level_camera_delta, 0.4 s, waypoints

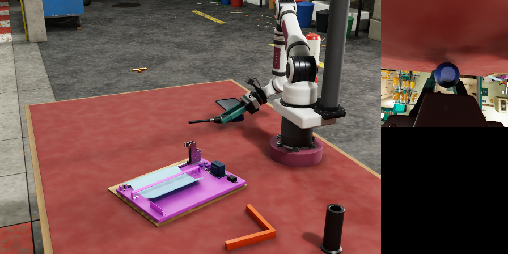R 111 661 1661, -86 46 -22, 24 -1 -97, 29. Camera 1456, -1 38 92, 100 2 0

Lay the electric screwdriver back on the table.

R501518505501502500471
